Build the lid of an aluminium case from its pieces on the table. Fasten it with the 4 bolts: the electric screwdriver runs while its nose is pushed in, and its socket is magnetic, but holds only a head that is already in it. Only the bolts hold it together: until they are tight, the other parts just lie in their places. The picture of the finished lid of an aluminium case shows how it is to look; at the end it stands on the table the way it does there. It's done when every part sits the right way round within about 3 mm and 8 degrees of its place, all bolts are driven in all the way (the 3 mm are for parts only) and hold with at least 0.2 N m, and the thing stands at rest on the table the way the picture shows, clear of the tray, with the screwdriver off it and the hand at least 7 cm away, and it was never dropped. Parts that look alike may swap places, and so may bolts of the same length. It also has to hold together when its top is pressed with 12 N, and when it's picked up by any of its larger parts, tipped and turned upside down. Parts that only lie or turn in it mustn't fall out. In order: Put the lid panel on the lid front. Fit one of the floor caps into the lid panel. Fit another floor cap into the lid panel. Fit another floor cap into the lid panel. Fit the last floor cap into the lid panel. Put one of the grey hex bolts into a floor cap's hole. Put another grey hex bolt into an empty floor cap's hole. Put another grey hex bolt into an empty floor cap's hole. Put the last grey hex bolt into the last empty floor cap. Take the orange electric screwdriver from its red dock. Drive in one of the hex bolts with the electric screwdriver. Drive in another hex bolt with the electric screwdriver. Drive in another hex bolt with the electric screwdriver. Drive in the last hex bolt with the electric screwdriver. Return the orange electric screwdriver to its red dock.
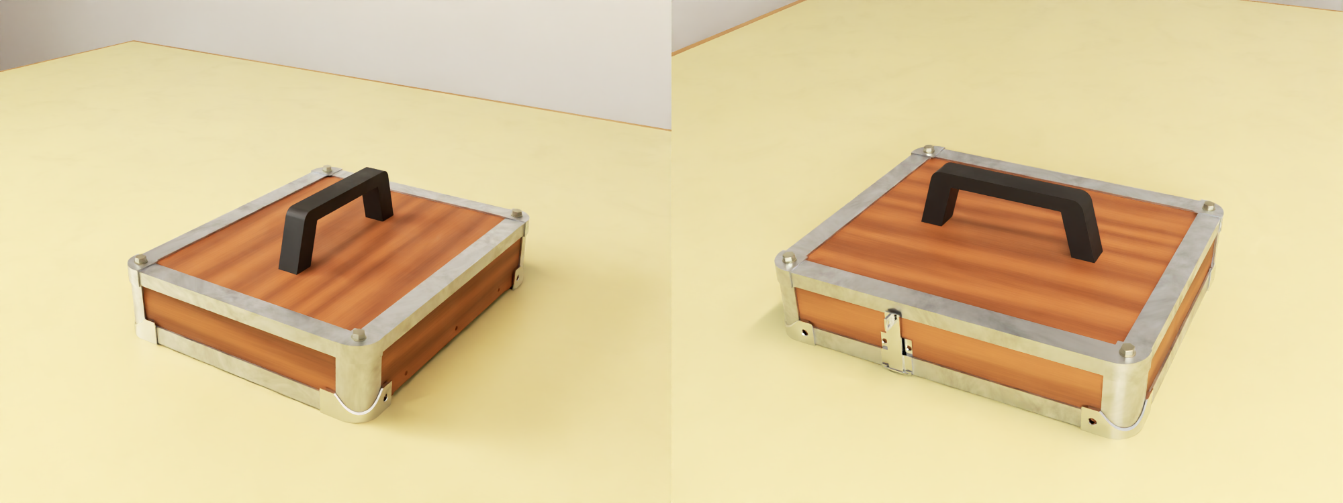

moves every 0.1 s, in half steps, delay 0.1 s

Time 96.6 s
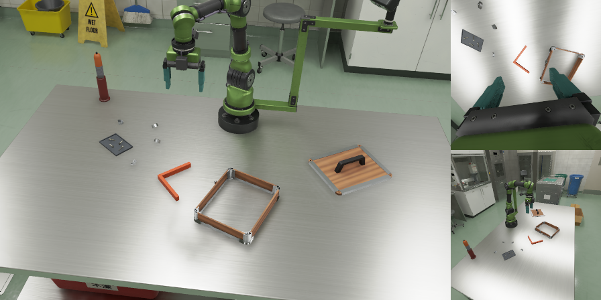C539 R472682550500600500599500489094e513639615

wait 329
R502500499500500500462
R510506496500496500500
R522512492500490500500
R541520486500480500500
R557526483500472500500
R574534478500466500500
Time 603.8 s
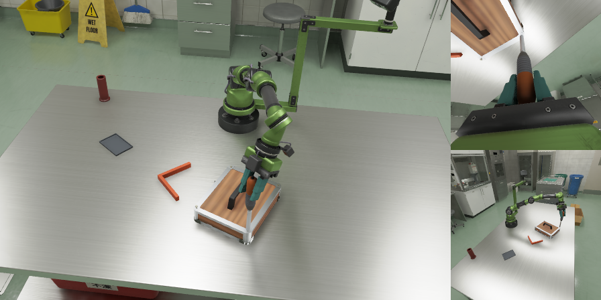C539 R521716466470591472569500428033e531679558

R502512499
hold
R502514499
hold
hold
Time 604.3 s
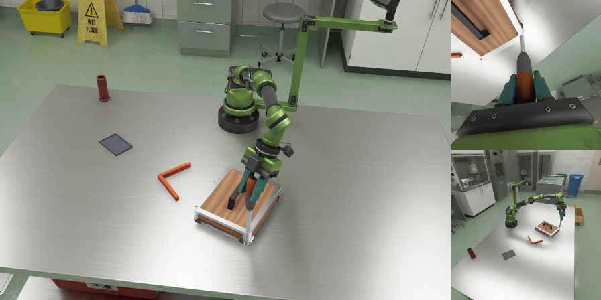C539 R521716466470591472569500428033e531679559

hold
hold
R500514497
hold
hold
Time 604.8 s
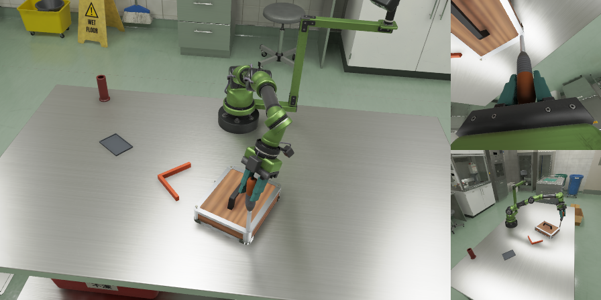C539 R521716466471591472569500428033e531679559

R502512499
hold
R502514499
hold
hold
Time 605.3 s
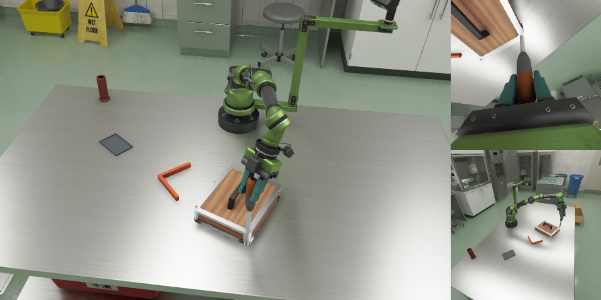C539 R521717466471591472569500428033e531679559

hold
hold
hold
hold
R502514499
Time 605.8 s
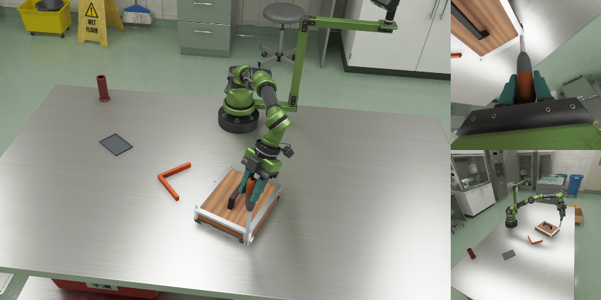C539 R521717466471591472569500428033e531678559

hold
hold
hold
hold
hold
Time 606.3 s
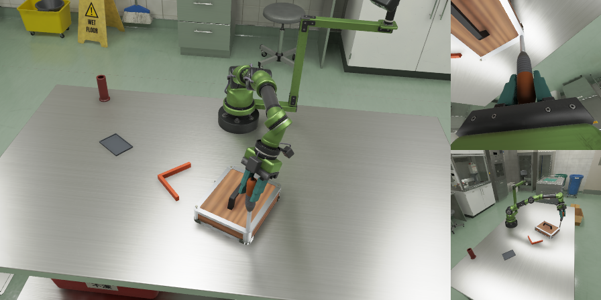C539 R521717466470591472569500428033e531678559

R502514499
hold
hold
hold
hold
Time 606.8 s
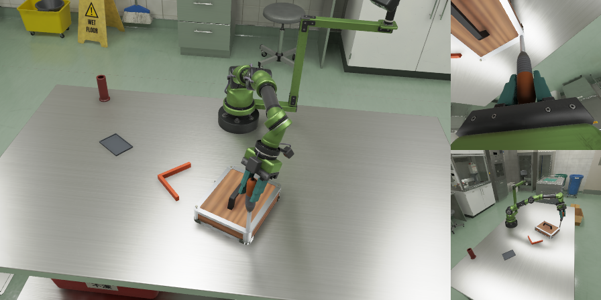C539 R521717466470591472569500428033e531678559

R502514499
hold
hold
hold
hold
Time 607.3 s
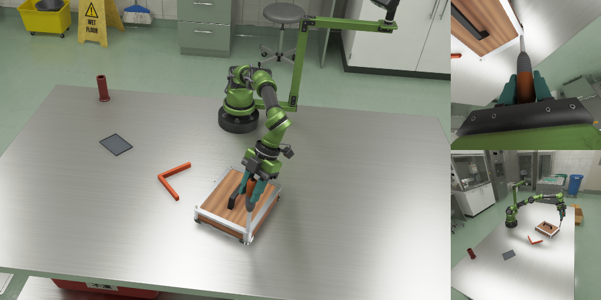C539 R521717466470591472569500428033e531678559

hold
hold
hold
hold
Re513508497
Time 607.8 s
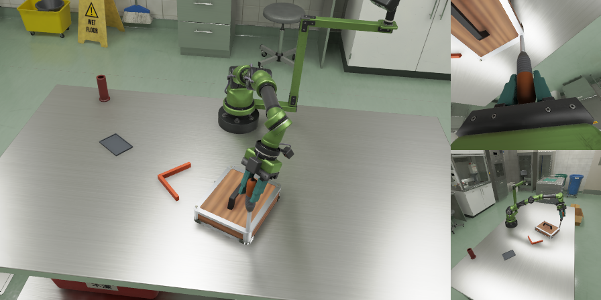C539 R521717466470591472569500428033e531678559

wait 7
R502510499
R502506499
R502504499
R500504500
R502502499
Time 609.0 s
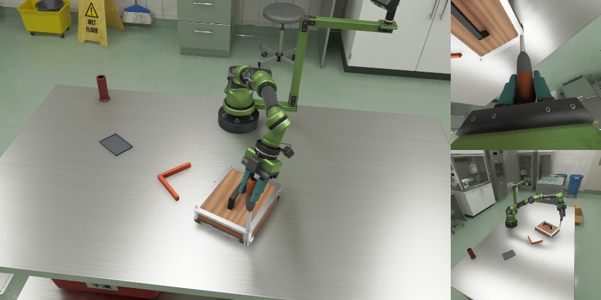C539 R521717466470591472569500428033e531679559

hold
R502502499
R501502502
R500500503
R501500504
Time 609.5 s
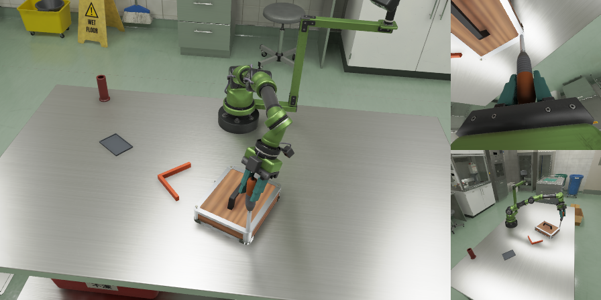C539 R521717466470591472569500428033e531679559

R501500502
R502500499
R502498496
R502498499
R500496503
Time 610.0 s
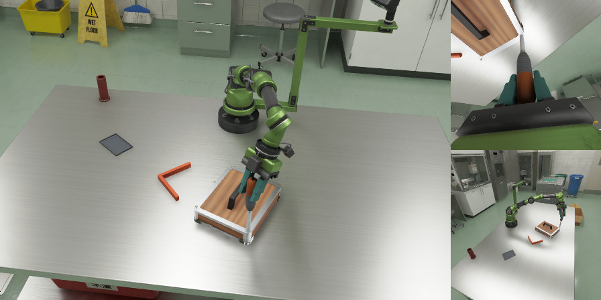C539 R521717466470591472569501428033e531680558

hold
R501494504
hold
hold
hold
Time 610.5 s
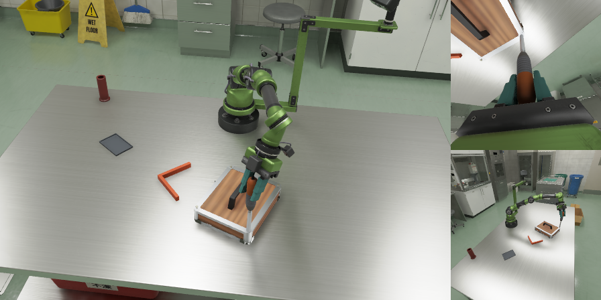C539 R521716467471591472569500428033e531678559

hold
hold
hold
hold
hold
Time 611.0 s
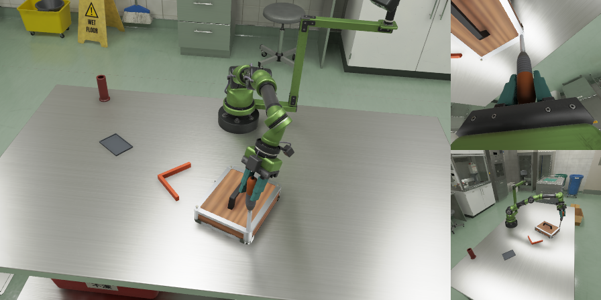C539 R521716467471591472569500428033e531678559

hold
hold
hold
hold
hold
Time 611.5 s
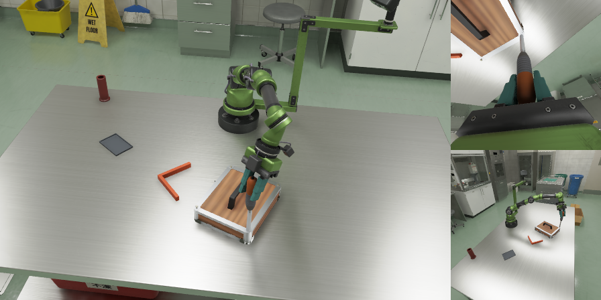C539 R521716467471591472569500428033e531678559

hold
hold
hold
R500498503
R501500504
R500500506
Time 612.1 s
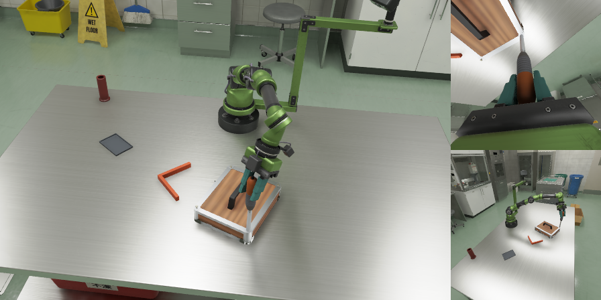C539 R521716467471591472569500428033e531678559

R498500504
R496500501
R497500500
R500500500
R503498500
